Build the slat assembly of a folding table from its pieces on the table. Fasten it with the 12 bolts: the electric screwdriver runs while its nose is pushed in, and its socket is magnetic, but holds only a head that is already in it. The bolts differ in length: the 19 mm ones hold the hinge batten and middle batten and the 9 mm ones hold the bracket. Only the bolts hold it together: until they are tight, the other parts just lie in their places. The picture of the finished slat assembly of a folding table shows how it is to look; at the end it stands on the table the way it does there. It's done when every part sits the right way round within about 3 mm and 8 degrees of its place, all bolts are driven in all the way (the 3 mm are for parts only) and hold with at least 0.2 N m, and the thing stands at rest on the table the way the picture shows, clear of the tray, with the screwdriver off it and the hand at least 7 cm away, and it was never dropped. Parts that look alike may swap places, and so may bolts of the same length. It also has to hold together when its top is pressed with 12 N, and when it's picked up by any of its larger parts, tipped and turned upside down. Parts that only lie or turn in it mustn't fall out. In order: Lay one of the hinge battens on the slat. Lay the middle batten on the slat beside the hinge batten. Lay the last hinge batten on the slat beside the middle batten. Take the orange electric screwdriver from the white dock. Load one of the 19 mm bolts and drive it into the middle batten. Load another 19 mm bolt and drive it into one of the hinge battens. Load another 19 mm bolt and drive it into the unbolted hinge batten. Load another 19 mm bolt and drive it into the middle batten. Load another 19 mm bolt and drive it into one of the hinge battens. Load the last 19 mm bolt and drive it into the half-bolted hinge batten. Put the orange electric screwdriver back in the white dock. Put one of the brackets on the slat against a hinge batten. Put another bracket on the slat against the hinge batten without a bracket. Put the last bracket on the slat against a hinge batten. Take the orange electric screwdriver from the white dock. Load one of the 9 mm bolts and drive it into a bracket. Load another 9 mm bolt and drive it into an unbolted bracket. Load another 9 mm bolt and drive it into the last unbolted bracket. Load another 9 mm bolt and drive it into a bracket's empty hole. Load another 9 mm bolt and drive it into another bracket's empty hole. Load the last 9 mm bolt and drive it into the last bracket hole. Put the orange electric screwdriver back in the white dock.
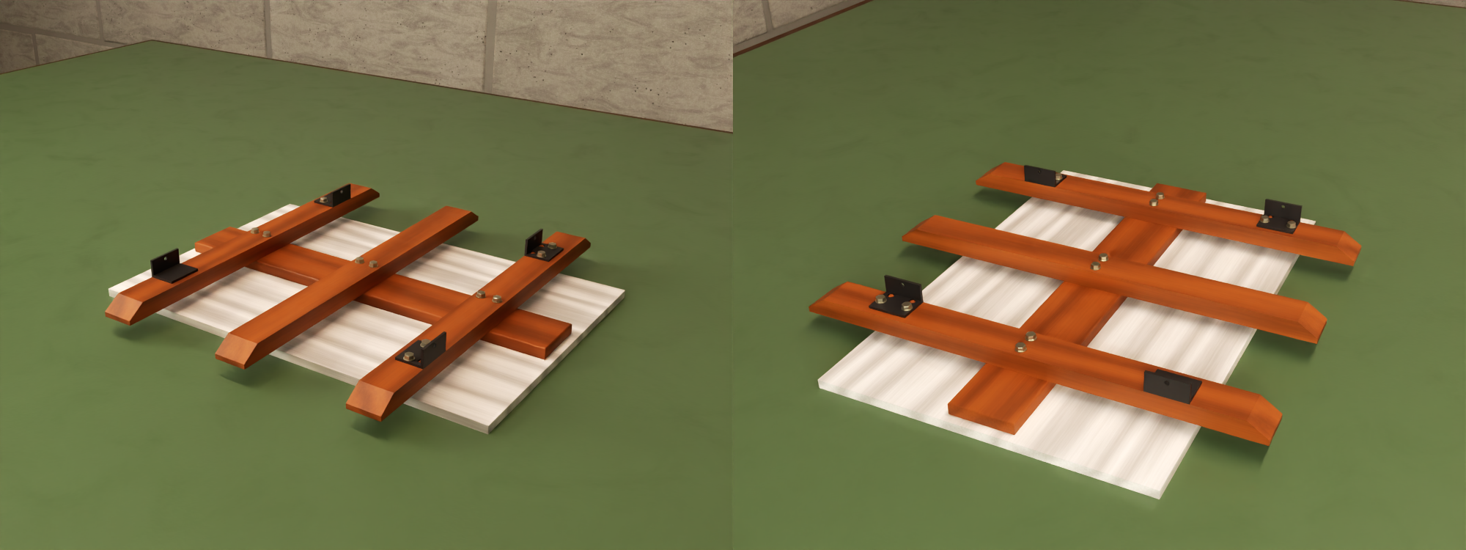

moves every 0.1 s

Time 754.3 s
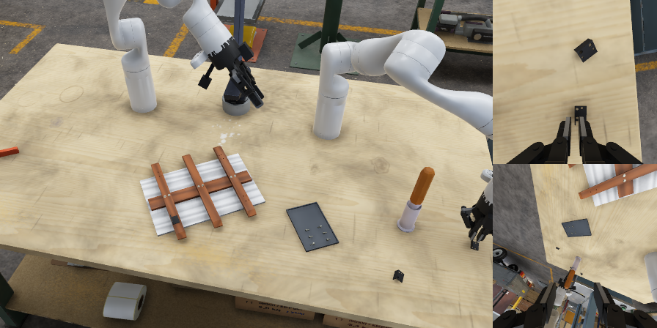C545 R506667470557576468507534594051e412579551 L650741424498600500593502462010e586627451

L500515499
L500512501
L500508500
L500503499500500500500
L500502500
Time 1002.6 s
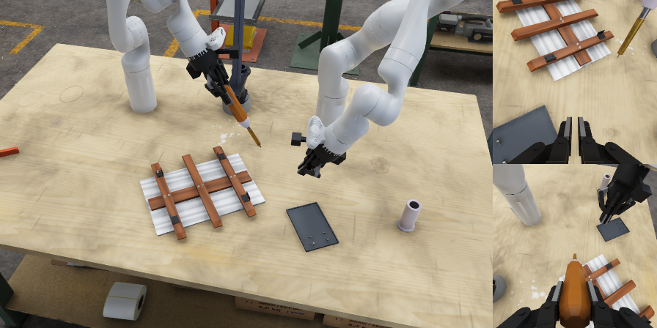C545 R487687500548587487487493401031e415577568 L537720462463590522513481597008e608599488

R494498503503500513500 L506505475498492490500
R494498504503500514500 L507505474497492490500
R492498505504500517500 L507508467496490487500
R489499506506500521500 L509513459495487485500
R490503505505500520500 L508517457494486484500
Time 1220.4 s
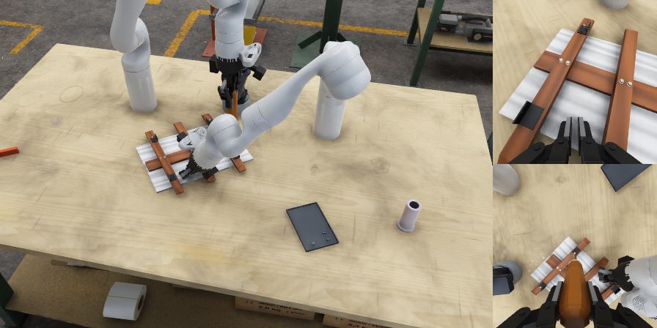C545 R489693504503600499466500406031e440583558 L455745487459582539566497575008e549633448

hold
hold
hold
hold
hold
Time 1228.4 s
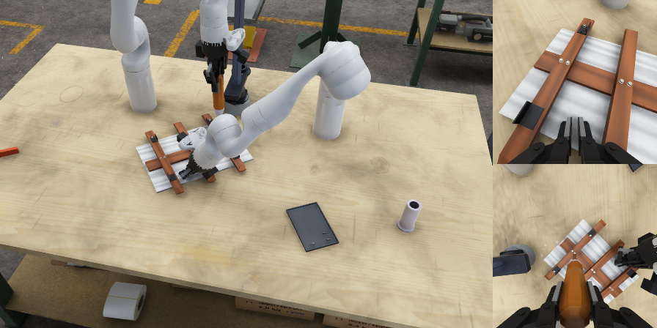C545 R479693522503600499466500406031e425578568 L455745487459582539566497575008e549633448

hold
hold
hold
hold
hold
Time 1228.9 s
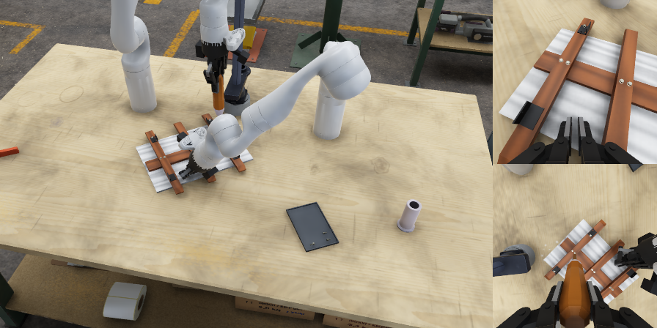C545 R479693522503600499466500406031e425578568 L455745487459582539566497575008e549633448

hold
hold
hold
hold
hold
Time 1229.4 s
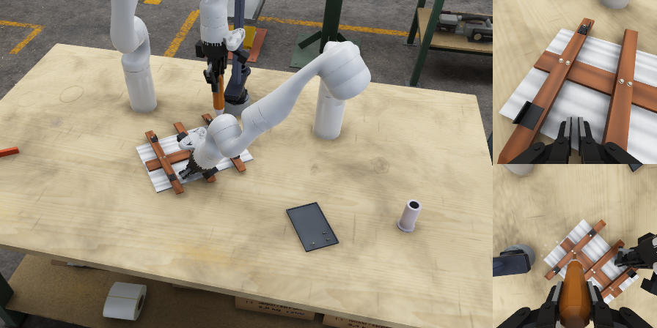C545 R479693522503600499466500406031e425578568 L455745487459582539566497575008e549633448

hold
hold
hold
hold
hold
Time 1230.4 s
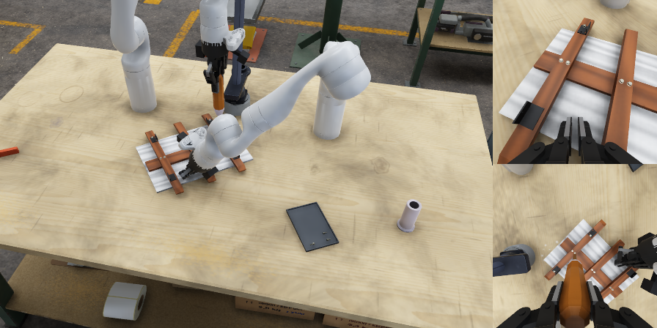C545 R479693522503600499466500406031e425578568 L455745487459582539566497575008e549633448

hold
hold
hold
hold
hold
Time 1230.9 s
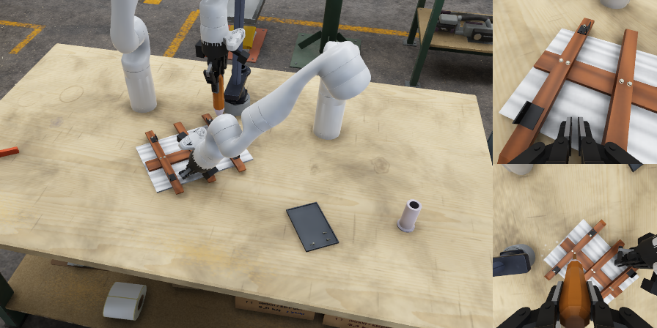C545 R479693522503600499466500406031e425578568 L455745487459582539566497575008e549633448

hold
hold
hold
hold
hold
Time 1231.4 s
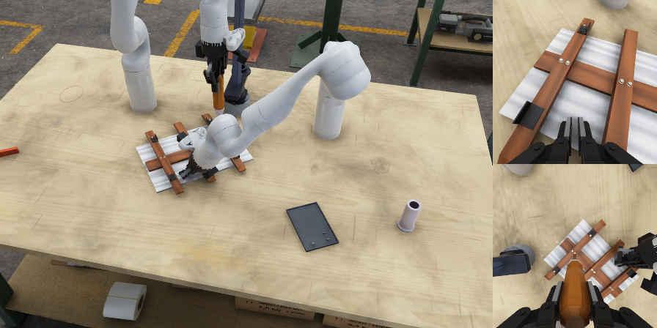C545 R479693522503600499466500406031e425578568 L455745487459582539566497575008e549633448

hold
hold
hold
hold
hold
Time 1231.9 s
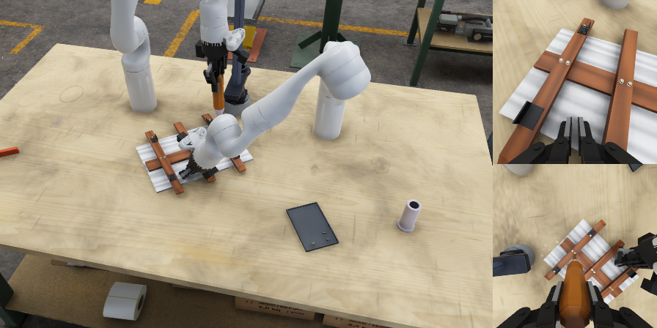C545 R479693522503600499466500406031e425578568 L455745487459582539566497575008e549633448

hold
hold
hold
hold
hold
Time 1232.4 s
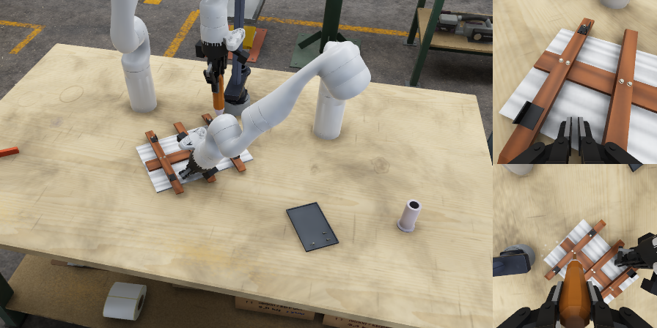C545 R479693522503600499466500406031e425578568 L455745487459582539566497575008e549633448

hold
hold
hold
hold
hold
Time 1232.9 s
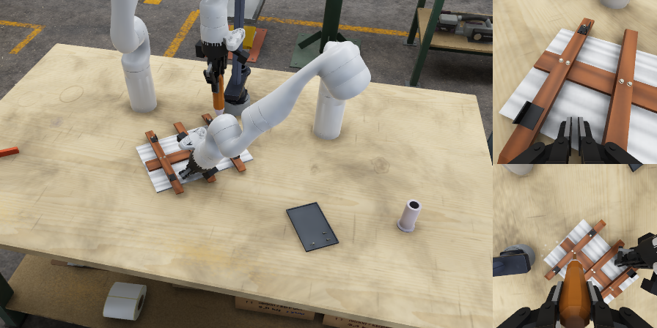C545 R479693522503600499466500406031e425578568 L455745487459582539566497575008e549633448

hold
hold
hold
hold
hold
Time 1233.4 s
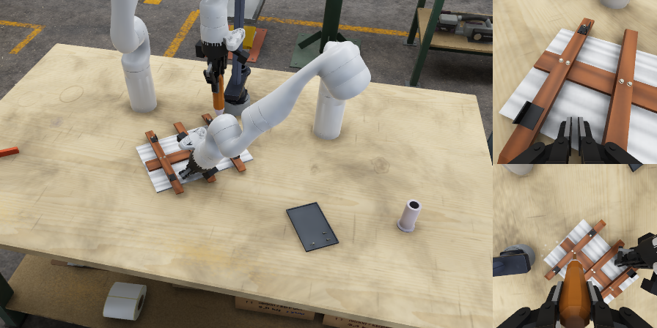C545 R479693522503600499466500406031e425578568 L455745487459582539566497575008e549633448

hold
hold
hold
hold
hold
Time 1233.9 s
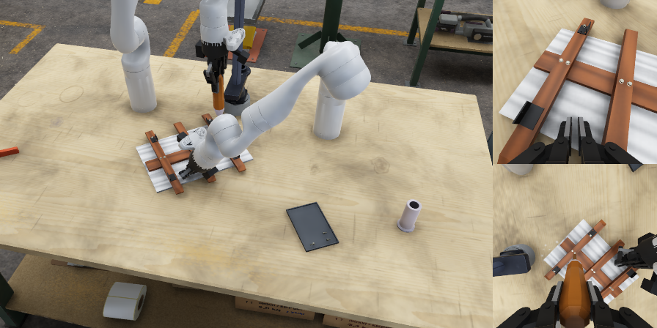C545 R479693522503600499466500406031e425578568 L455745487459582539566497575008e549633448

hold
hold
hold
hold
hold
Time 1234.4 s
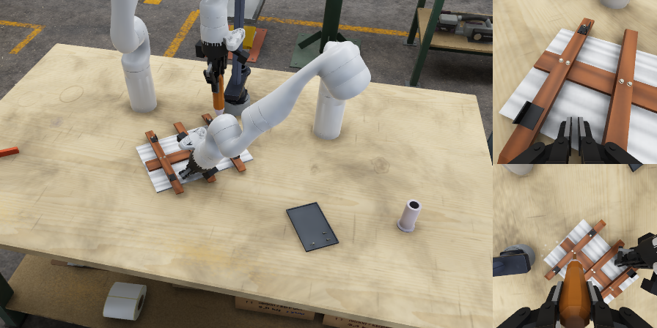C545 R479693522503600499466500406031e425578568 L455745487459582539566497575008e549633448

hold
hold
hold
hold
hold
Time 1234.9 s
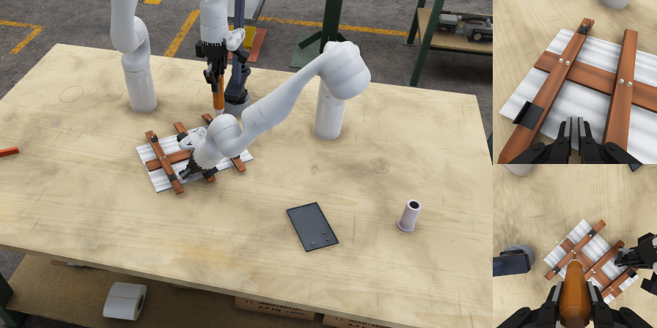C545 R479693522503600499466500406031e425578568 L455745487459582539566497575008e549633448

hold
hold
hold
hold
hold
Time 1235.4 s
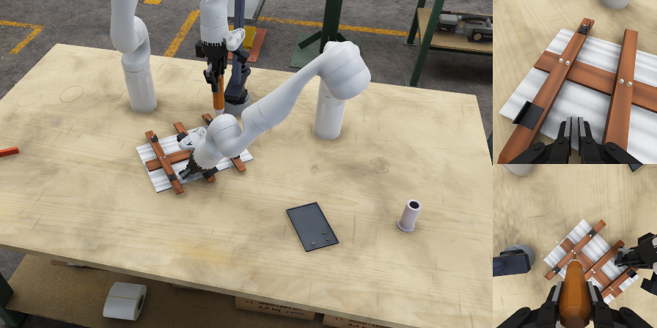C545 R479693522503600499466500406031e425578568 L455745487459582539566497575008e549633448

hold
hold
R500500500
R500502500
R499504500
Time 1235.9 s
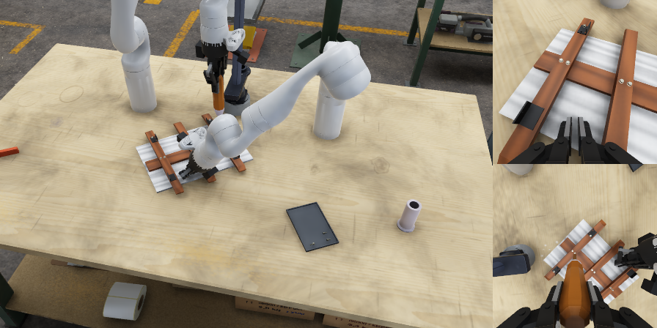C545 R479693522503600499466500406031e425578568 L455745487459582539566497575008e549633448

R499507500e506501501
R500508500
R500509500
R499507500
R499505500
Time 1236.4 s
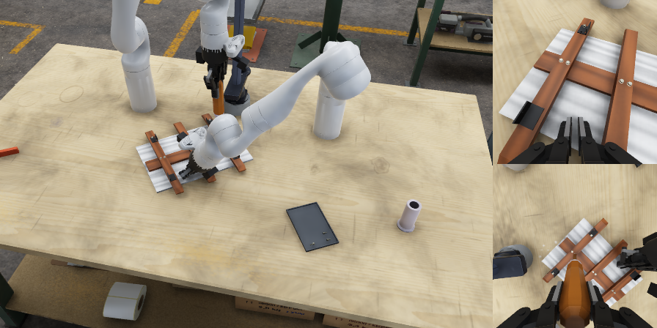C545 R479698522502600499466500406031e428579567 L455745487459582539566497575008e549633448

R501503500
R500503500
R499502500
R499502500
R499503501
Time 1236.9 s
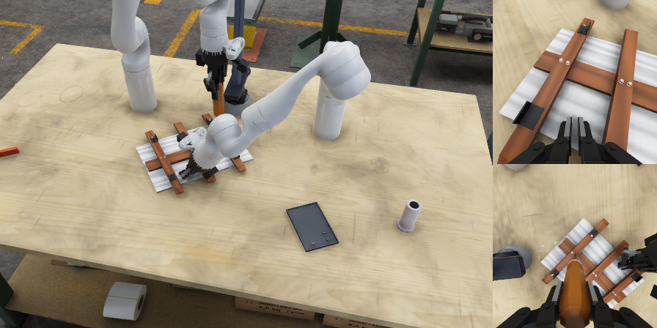C545 R479699522503600499466500406031e428579567 L455745487459582539566497575008e549633448

R500504501
R499506501
R499506501
R499506501
hold
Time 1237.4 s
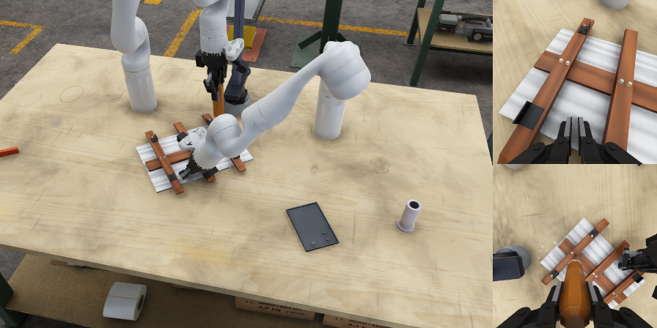C545 R479701522503600498466500406031e428579567 L455745487459582539566497575008e549633448

hold
hold
hold
hold
hold
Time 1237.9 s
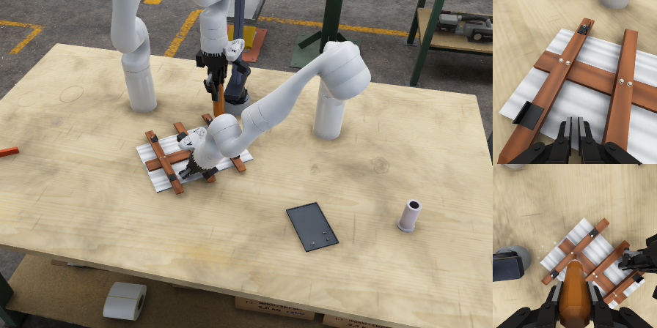C545 R479701522503600498466500406031e429579567 L455745487459582539566497575008e549633448

hold
hold
hold
hold
hold
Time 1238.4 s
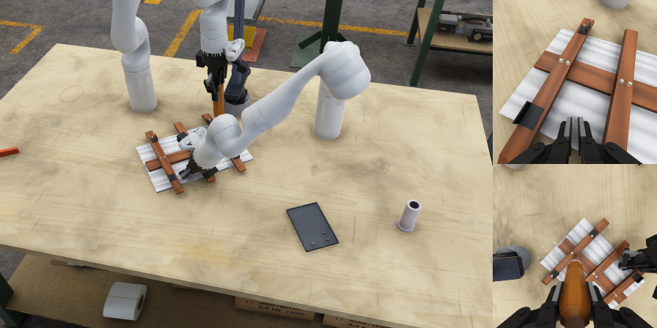C545 R479701522503600498466500406031e429579567 L455745487459582539566497575008e549633448

hold
hold
hold
hold
hold
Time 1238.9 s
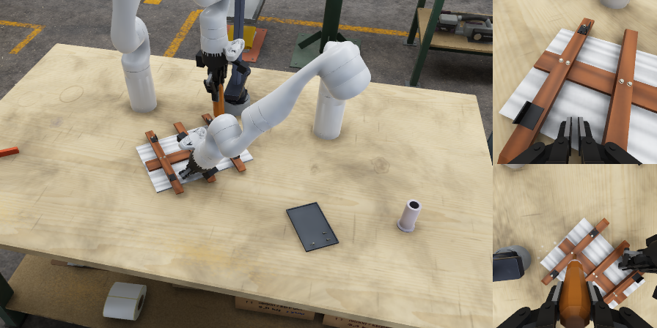C545 R479701522503600498466500406031e429579567 L455745487459582539566497575008e549633448

hold
hold
hold
hold
hold
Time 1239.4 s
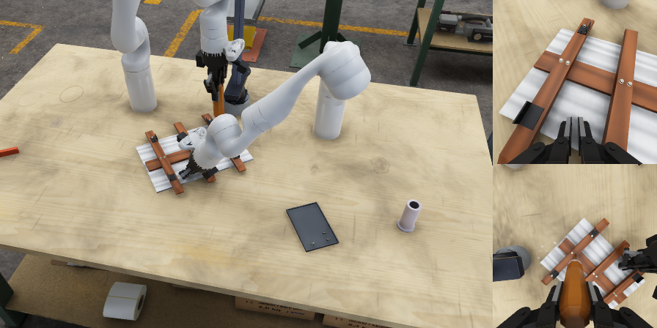C545 R479701522503600498466500406031e429579567 L455745487459582539566497575008e549633448

hold
hold
hold
R499503501
R499502500
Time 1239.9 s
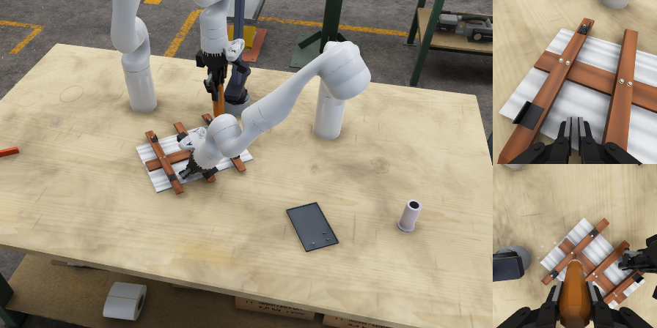C545 R479701522503600498466500406031e429579567 L455745487459582539566497575008e549633448

R500498500
R500495500
R501493501
R503490501
R505491501
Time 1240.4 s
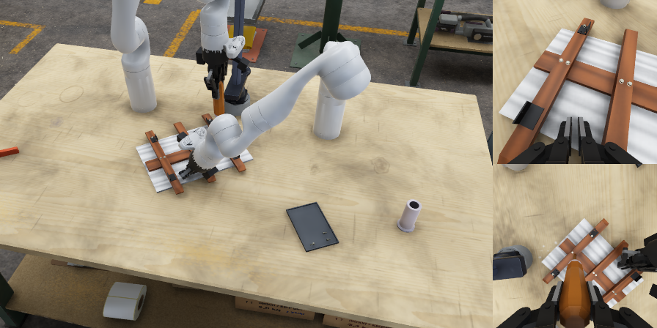C545 R479698523503600499466500406031e428579567 L455745487459582539566497575008e549633448

R506496502
R506500502
R504502502
R502503501
R501503500
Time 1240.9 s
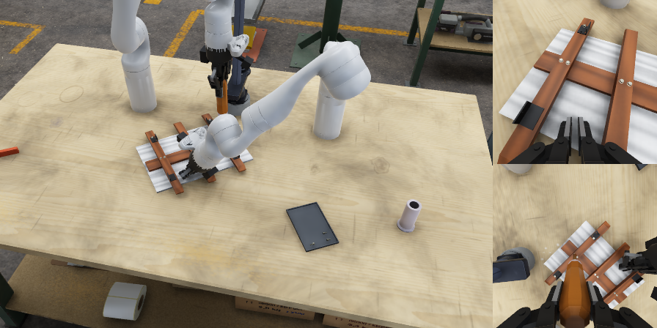C545 R482698523503600499466500406031e429579567 L455745487459582539566497575008e549633448

R500503500
R500502500
R500502501
R500502500
R499503500
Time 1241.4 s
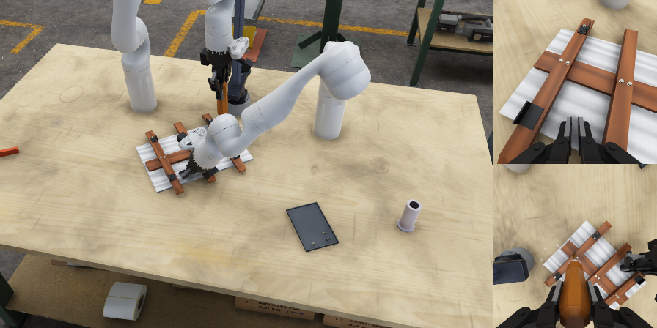C545 R482700524503600499466500406031e430579567 L455745487459582539566497575008e549633448

R499503500
R499504501
R499505501
hold
R499505500
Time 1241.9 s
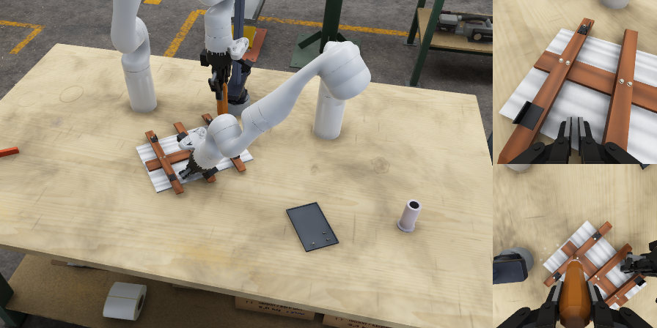C545 R482701524503600499467500406031e430579567 L455745487459582539566497575008e549633448

hold
hold
R499504501
hold
hold
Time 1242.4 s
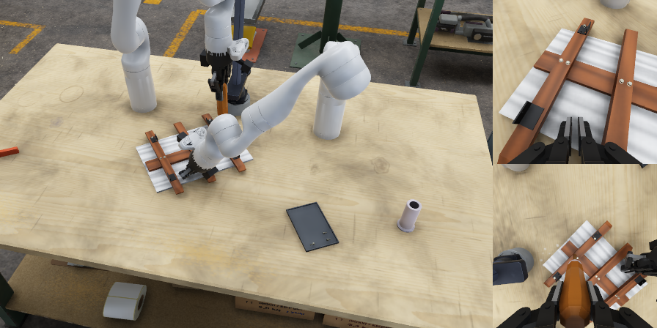C545 R482701524503600499466500406031e430579567 L455745487459582539566497575008e549633448

hold
hold
hold
hold
hold
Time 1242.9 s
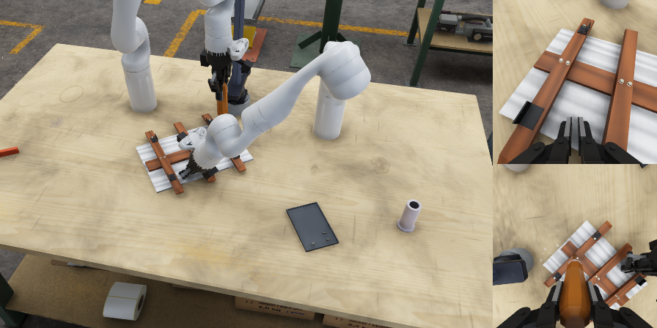C545 R482701524503600499466500406031e430579567 L455745487459582539566497575008e549633448

hold
hold
hold
hold
hold
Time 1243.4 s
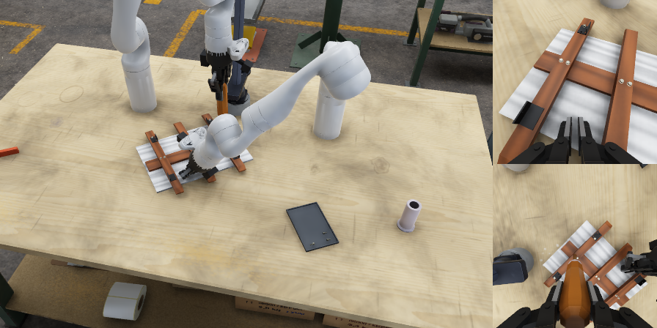C545 R482701524503600499466500406031e430579567 L455745487459582539566497575008e549633448

hold
hold
hold
hold
hold
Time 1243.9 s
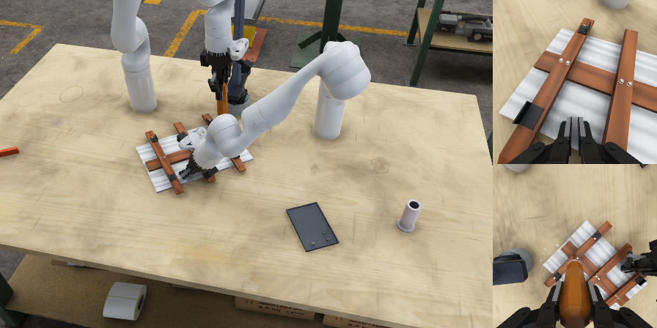C545 R482701524503600499466500406031e430579567 L455745487459582539566497575008e549633448

hold
hold
hold
hold
hold
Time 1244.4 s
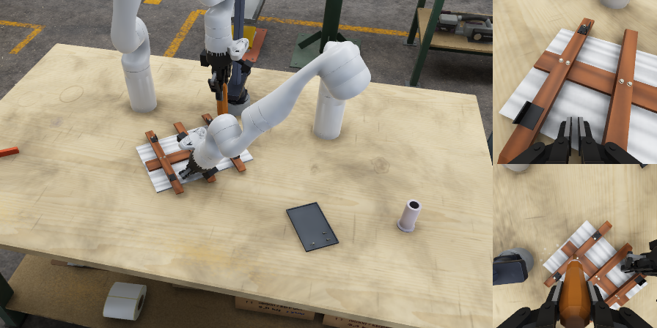C545 R482701524503600499466500406031e430579567 L455745487459582539566497575008e549633448

hold
hold
hold
hold
hold
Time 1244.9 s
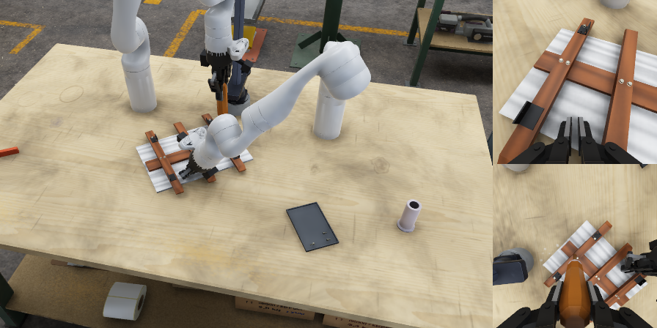C545 R482701524503600499466500406031e430579567 L455745487459582539566497575008e549633448

hold
hold
hold
hold
hold
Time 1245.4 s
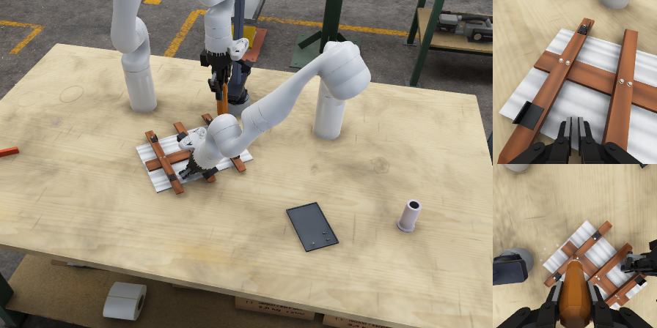C545 R482701524503600499466500406031e430579567 L455745487459582539566497575008e549633448

hold
hold
hold
hold
hold
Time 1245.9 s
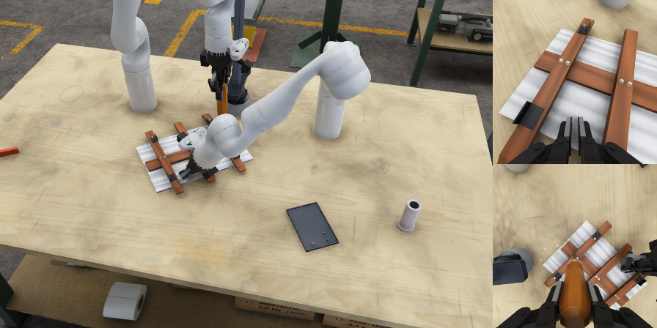C545 R482701524503600499466500406031e430579567 L455745487459582539566497575008e549633448

hold
hold
hold
hold
hold
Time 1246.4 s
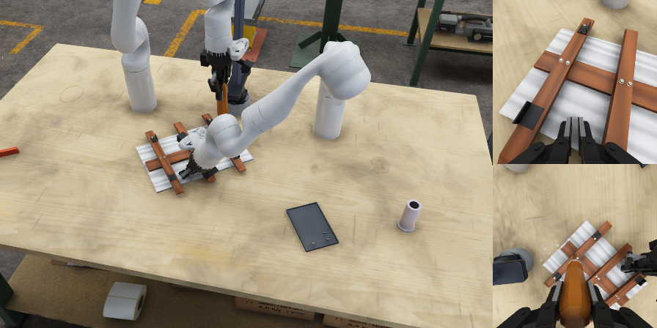C545 R482701524503600499466500406031e430579567 L455745487459582539566497575008e549633448

hold
hold
hold
R499503501
R499501501
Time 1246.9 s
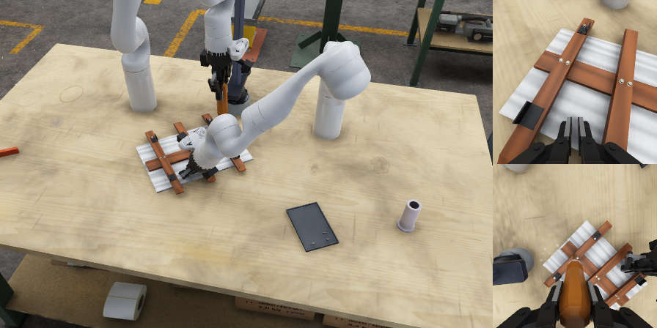C545 R482701524503600499466500406031e430579567 L455745487459582539566497575008e549633448

R499498500
R500493500
R497486499
R492476496
R484474491
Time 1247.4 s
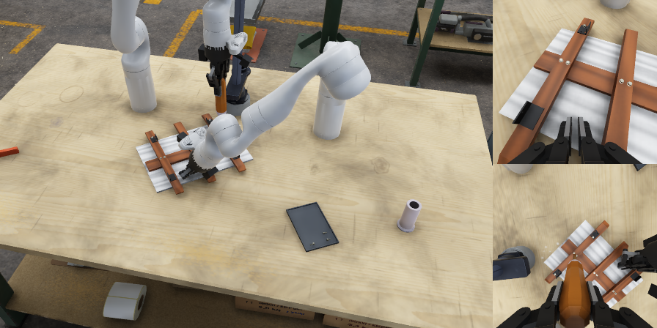C545 R480695523503600499466500406031e426578568 L455745487459582539566497575008e549633448

R475475488
R469479485
R465486482
R466497484
R473506487
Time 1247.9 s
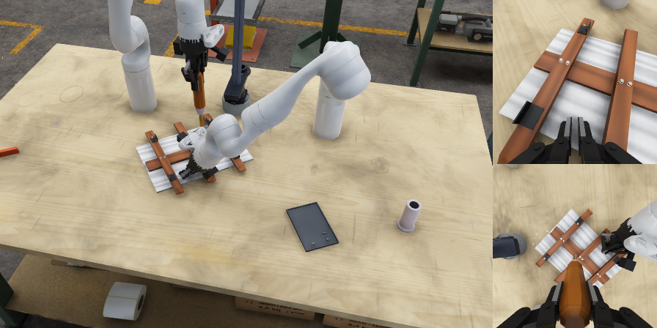C545 R464687515503600499466500406031e416577570 L455745487459582539566497575008e549633448

R483512491
R492513495
R498510498
R499506500
R500502500
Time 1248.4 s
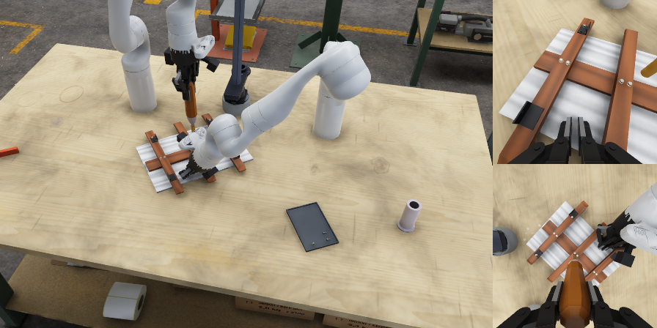C545 R459692512503600499466500406031e417577569 L455745487459582539566497575008e549633448

hold
hold
hold
hold
hold
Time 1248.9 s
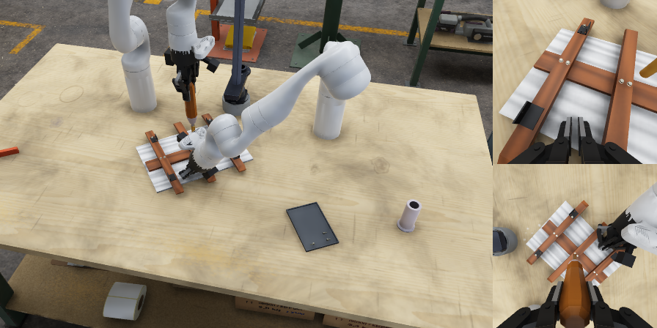C545 R459693513503600499466500406031e417577569 L455745487459582539566497575008e549633448

hold
hold
hold
hold
hold
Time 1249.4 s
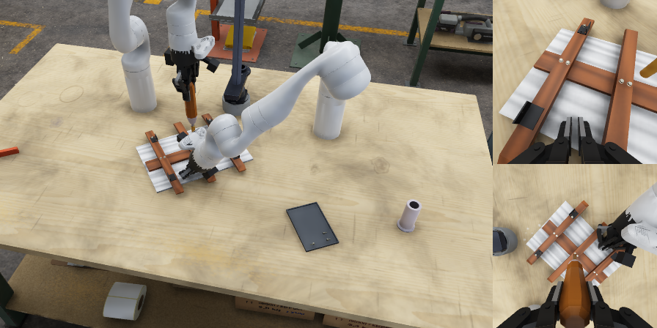C545 R459693513503600499466500406031e417577569 L455745487459582539566497575008e549633448

hold
hold
hold
hold
hold
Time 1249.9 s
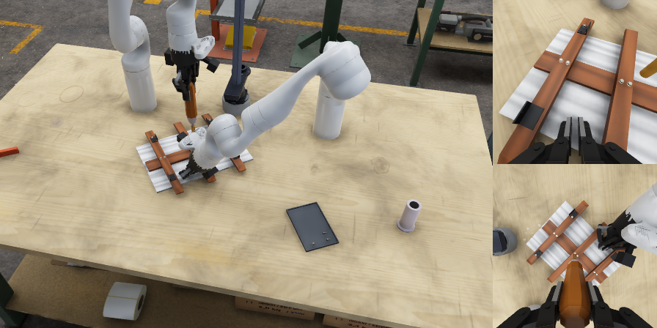C545 R459693513503600499466500406031e417577569 L455745487459582539566497575008e549633448

hold
hold
hold
hold
hold
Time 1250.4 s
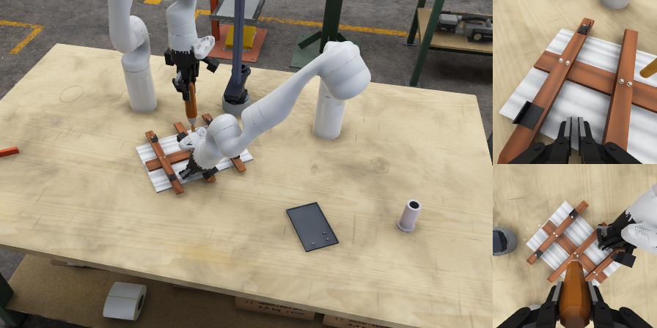C545 R459693513503600499466500406031e417577569 L455745487459582539566497575008e549633448

hold
hold
hold
hold
hold
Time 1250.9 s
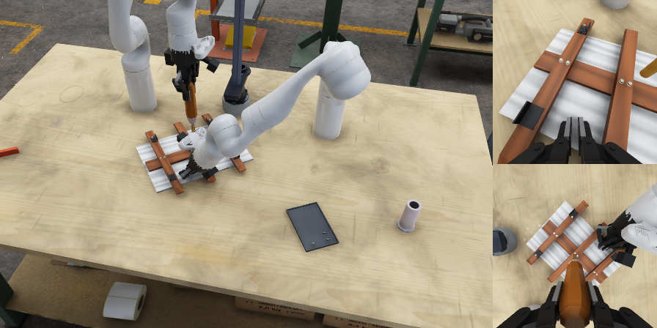C545 R459693513503600499466500406031e417577569 L455745487459582539566497575008e549633448

hold
hold
hold
hold
hold
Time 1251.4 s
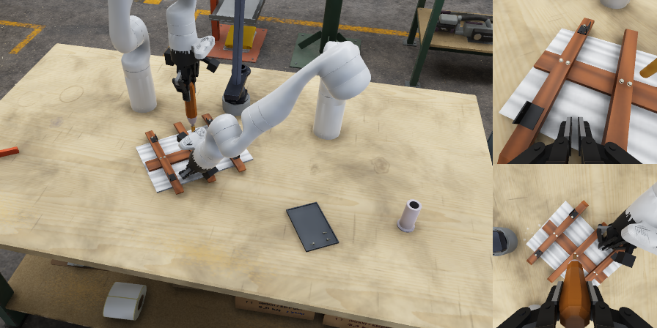C545 R459693513503600499466500406031e417577569 L455745487459582539566497575008e549633448

hold
hold
hold
hold
hold
